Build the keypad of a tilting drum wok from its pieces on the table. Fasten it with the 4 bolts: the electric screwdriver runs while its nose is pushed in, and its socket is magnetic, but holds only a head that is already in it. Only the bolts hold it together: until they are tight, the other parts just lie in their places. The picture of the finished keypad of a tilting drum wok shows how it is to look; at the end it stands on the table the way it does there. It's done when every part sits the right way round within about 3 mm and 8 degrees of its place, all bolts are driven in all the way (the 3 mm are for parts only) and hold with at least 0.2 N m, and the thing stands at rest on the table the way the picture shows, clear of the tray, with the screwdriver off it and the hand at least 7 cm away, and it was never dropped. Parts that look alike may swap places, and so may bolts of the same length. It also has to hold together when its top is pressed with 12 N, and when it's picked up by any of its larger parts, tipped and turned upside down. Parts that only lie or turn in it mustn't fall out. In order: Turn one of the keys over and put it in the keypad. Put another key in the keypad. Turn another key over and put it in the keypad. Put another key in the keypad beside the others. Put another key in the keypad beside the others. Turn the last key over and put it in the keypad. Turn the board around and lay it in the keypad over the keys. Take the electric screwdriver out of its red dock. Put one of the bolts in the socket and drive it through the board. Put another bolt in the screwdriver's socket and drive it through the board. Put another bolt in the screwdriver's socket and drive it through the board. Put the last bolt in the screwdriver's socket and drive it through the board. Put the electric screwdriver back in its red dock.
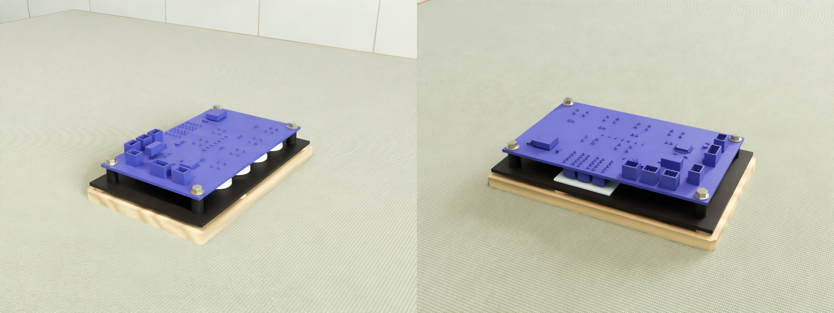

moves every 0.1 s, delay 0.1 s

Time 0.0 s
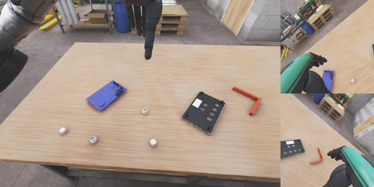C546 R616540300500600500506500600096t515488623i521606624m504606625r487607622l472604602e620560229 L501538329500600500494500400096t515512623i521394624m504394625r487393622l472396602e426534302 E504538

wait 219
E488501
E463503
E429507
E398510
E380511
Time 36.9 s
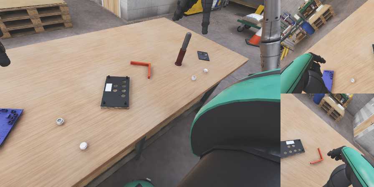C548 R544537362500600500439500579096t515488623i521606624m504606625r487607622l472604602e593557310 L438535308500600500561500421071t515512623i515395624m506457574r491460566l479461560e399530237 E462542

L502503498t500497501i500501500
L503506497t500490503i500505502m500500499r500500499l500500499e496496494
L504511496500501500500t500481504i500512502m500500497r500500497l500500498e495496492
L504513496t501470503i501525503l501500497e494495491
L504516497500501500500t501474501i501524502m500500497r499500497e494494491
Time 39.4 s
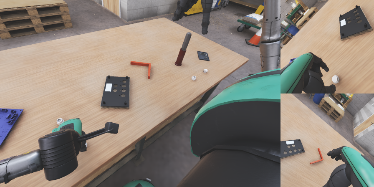C548 R544537362500600500439500579096t515488623i521606624m504606625r487607622l472604602e593557310 L461611293500600500547500412023t515480624i515426626m506457574r490460566l479461559e398554230 E462542

L499501500500500500500
L500500500
hold
hold
hold
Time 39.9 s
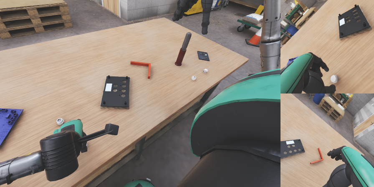C548 R544537362500600500439500579096t515488623i521606624m504606625r487607622l472604602e593557310 L462612293500600500546500411023t515480624i515426626m506457574r490460566l479461559e398554229 E462542

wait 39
L499502500
L497504501t500501500i500499500
L496512501
L495519502e500504497
L495521502t500501500i500499500
L496518502
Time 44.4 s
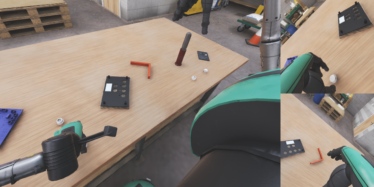C548 R544537362500600500439500579096t515488623i521606624m504606625r487607622l472604602e593557310 L460617294500600499546499411024t515481624i515426626m506457574r490460566l479461559e398556229 E462542

L498515500
L499511499
L499506498
L499502499
hold
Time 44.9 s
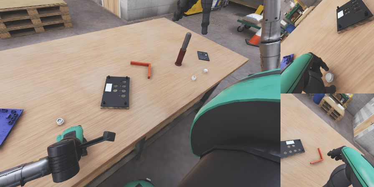C548 R544537362500600500439500579096t515488623i521606624m504606625r487607622l472604602e593557310 L459624294500600499546499411025t515481624i515425626m506457574r490460566l479461559e398558227 E462542

hold
Lt500495500i499505500
Li499506500
Lt500495500i500506500
Lt500496500i500507500
Lt500496500i500507500
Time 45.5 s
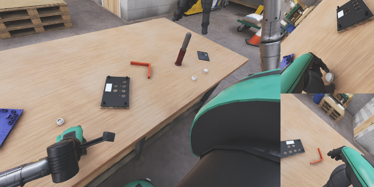C548 R544537362500600500439500579096t515488623i521606624m504606625r487607622l472604602e593557310 L459624294500600500547500411017t515476624i515430626m506457574r490460566l479461559e398558227 E462542

L500500500t500496500i500507500
Lt500496500i501507500
Lt500499500i500504499
Lt500495499i501507498m500500499r500500499l500500499
Lt500492498i501508497m500500497r500500497l500500497
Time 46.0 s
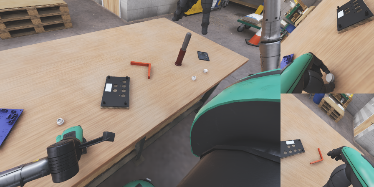C548 R544537362500600500439500579096t515488623i521606624m504606625r487607622l472604602e593557310 L459624294500600500547500411012t515474625i515437626m506457574r490460566l479461559e398558227 E462542

Lt501490498i502509498l501500497
Li501508498m500500497r500500497
Lt501491498m500500497r500500497l501499498
Lt501492498m500500497l500500498
Lm500500497r500500497l500500498
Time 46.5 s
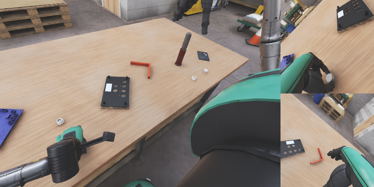C548 R544537362500600500439500579096t515488623i521606624m504606625r487607622l472604602e593557310 L459624294500600500547500411011t515473625i515437626m506456570r490460561l479460555e398558227 E462542

Lm500500497l500499498
Lm500500497r500499498
Lm500500497
Lm500499498l500499499
Ri499500500m500496500 Lr499499499
Ri497500500m500476497r500484501l500495502
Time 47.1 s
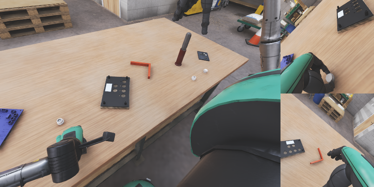C548 R544537362500600500439500579096t515488623i521606624m504606625r487607622l472604602e593557310 L459624294500600500547500411011t515473624i515437626m507456565r490459559l479459553e398558227 E462542

Ri496500500m501449480r500456492l502471507 Lr500499499
Ri495500500m502445456r502438465l506442491 Lr500499499
Rm502465456r503452448l507441463
Rm501487473r503477457l505466455
Rr501496479l501492466
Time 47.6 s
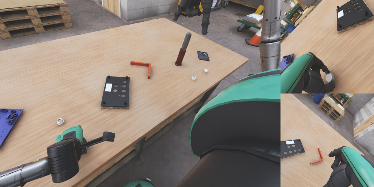C548 R544537362500600500439500579072t515488623i515605624m506545582r490541580l479540583e593557310 L459624294500600500547500411012t515473624i515437626m507455565r490458557l478459552e398558227 E462542

Rm500499495l500500489
Rr500501496l501500495
hold
Rr500500498l500501498
Rr500500499
hold
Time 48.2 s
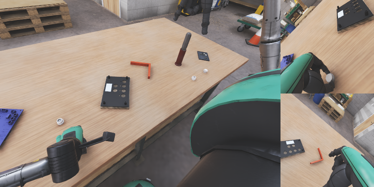C548 R544537362500600500439500579072t515488623i515605624m506544575r490540566l479539560e593557310 L459624294500600500547500411012t515473624i515437626m507455565r490458557l478459552e398558227 E462542

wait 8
Lt502492498
hold
hold
hold
hold
Lt500492499
hold
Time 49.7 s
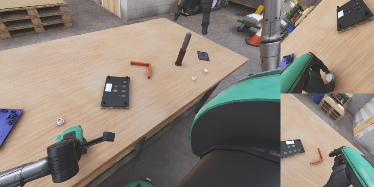C548 R544537362500600500439500579072t515488623i515605624m506544575r490540566l479539560e593557310 L459624294500600500547500411012t516473624i515437626m507455565r490458557l478459552e398558227 E462542

Lt500492498
hold
hold
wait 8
Rt500501500i500499500
R499500499499500501500 L500499500
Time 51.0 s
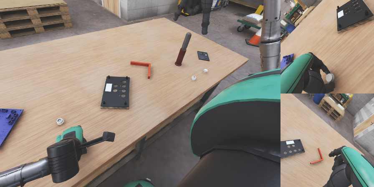C548 R544537362500600500439500579072t515488623i515605624m506544575r490540566l479539560e593557310 L459624294500600500547500411012t516473624i515437626m507455565r490458557l478459552e398558227 E462542

R497502499498500502500t500503501i500495502e504499497 L501496500
R494504499496500505500t500504501e506498495 L501491501
R491505499494500508500t500508501i500492501e506499494 L501486501
R488507498492500511500i500495501e505503494 L500480502501498498500
R486510498490500513500t500508500i500495500e503506494 L499478503502495496500
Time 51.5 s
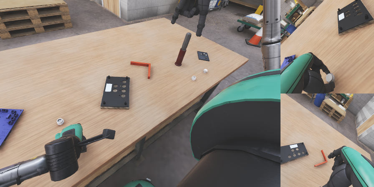C548 R540539361491599493439500579061t515495624i515597626m506544575r490540566l479539560e595556309 L459620294501600500547500412012t516473624i515437626m507455565r490458557l478459552e398557228 E462542

R485512498489500514500t500510500i500492500 L497481505503492494500t500492499
R485511498490500514500t500512500i500490500 L495486508505489491500i501509498
R485513497490500514500t500512500i500490499 L493491508506487489500
R484513497489500514500t500512500i500490500 L492492508506486489500e496503490
R481514497489500515500t500511500i500489500 L492492509506485488500
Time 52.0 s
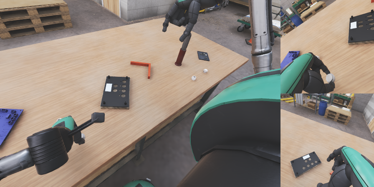C548 R531545359467591475439500579039t515510624i515585625m506544575r490540566l479539560e594563306 L457612298515599509562498421012t515474625i515438626m507455565r490458557l478459552e396557224 E462542

R479515497489500515500t500503500i500496500 L492492510505485488500
R476518498488500515500t501514498i501485498m500500497r500500497l500500498 L492493509504486487500
R474519498488500515500t502527493i503473493l501500497 L492493510503487486500
R471520497488500515500t503535489i504466489m500500497r500500497 L493493510503487486500t500491498
R469521496489500515500t499492502i499508502m500500502r500500502l500500501 L492492510502487486500e498501493
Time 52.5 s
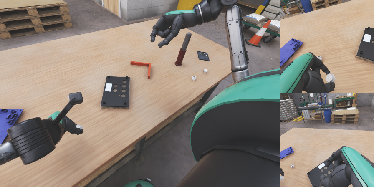C548 R518553357445572457439500579002t516534621i517559622m506544572r490540564l479539558e587574303 L454608304533592522578487439012t515474625i515438626m507455565r490458557l478459552e395559219 E462542

R469522495488501516500t498480505m500500502r500500502 L492492510502488485500
R469523494488501516500 L492492510502488485500
R468524493488500516500i499507501m500500501l500500501 L494494509502488485500
R467525493488500515500r500500501 L494494509502488485500
R464527493488500515500 L494494509501488485500
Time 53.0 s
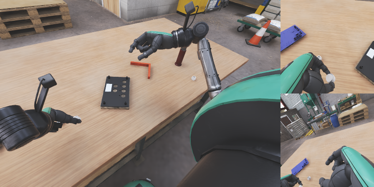C548 R501564354429542444438500579023t515521624i516573626m506544574r490540566l479539559e577588296 L451604309550579535584466457012t515473625i515438626m507455565r490458557l478459552e394561216 E462542

R461528492489501515500 L495493509501488485500
R459528492489501515500 L494493509500489484500
R458529492489500514500 L493493509499491483500
R457528491491500511500 L492494510498492483500e498500497
R457528490494501508500 L492494510498492482500t501491498
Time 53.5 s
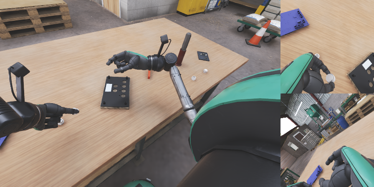C548 R479578350422510439438500579023t515520624i515573626m506544574r490540566l479539560e562599286 L448600315563563546577442473012t515473625i515438626m507455565r490458557l478459552e395564213 E462542

R459526490496501506500 L493494510498493482500
R462521489497500504500e481504492 L494494510498493482500
R468514488e494501497 L495494510498492482500
R475509488499501501500e500501498 L495494509498492482500
R483505491 L495495509498493482500
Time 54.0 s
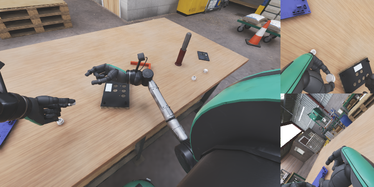C548 R460588344421500438438500579023t515520624i515573626m506544574r490540566l479539560e551602281 L445596320573542553557419486012t515473625i515438626m507455565r490458557l478459552e395565212 E462542

R488501493 L495495509498494482500
R493499496 L494493509498495482500
R497500498 L494493509497497482500
L494494510497498481500
L494494510497498481500
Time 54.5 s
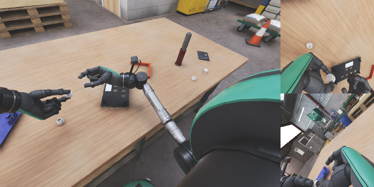C548 R455588342421499439439500579023t515520624i515573626m506544574r490540566l479539560e551603280 L442592326579520559528404494012t515473625i515438626m507455565r490458557l478459552e397568212 E462542

L494495509497498483500
L495495507497498485500t502492498
L497496506498498488500
L498497504499499493500
L499499502500500497500
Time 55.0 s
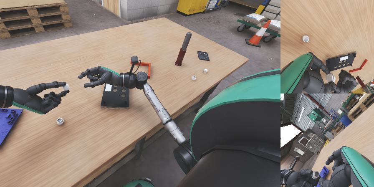C548 R455589342421499439439500579023t515520624i515573626m506544574r490540566l479539560e551603280 L440589330579501561501400500012t516473625i515438626m507455565r490458557l478459552e400571215 E462542

L500499500500500499500t500492498
hold
hold
L500500500
hold
hold
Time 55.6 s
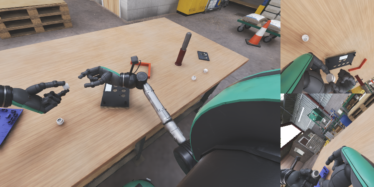C548 R455589342421499439439500579023t515520624i515573626m506544574r490540566l479539560e551603280 L439588330579500561500400500012t516473624i515438626m507455565r490458557l478459552e400571215 E462542

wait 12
R499499499
R497499497e504499502
R492499494e507498504
R487498490500499500500
R484497488
R483498487
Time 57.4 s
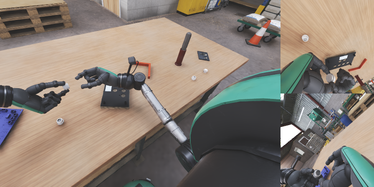C548 R452588339421499439439500579023t515520624i515573626m506544574r490540566l479539560e552602281 L439588330579500561500400500012t516473624i515438626m507455565r490458557l478459552e400571215 E462542

R484499488 Lt500492498
R488499491
R492499494
R495499496
R497499497
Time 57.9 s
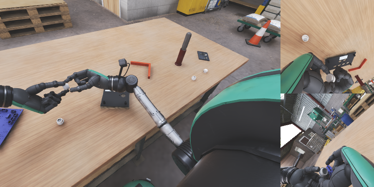C548 R445588334421499438438500579023t515520624i515573626m506544574r490540566l479539560e549603279 L439588330579500561500400500012t515473624i515438626m507455565r490458557l478459552e400572215 E462542

hold
hold
Rt500503500i500497500
Rt500505500i500494500
hold
Rt500504500i500494499
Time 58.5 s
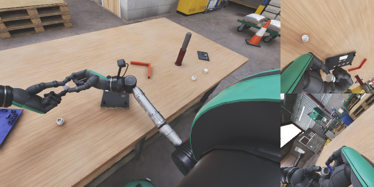C548 R444587333421499438438500579020t515522624i515571626m506544574r490540566l479539560e549603279 L439588330579500561500400500012t515473624i515438626m507455565r490458557l478459552e400571215 E462542

Rt500503500i500494500
Rt500503500
Rt500503500i500496500
Rt500504500i500494500
Rt500504500i500499499
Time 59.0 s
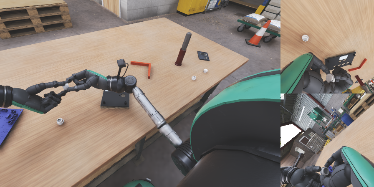C548 R444587334421499438438500579011t515527624i516564626m506544574r490540566l479539560e549603279 L439588330579500561500400500012t515473624i515438626m507455565r490458557l478459552e400571215 E462542

Rt500504500
Rt500501500i500496499
Rt500504499i501490499m500500498r500500498l500500499
Rt500505498i501489498m500500497r500500497l501500497
Rt500506498m500500497
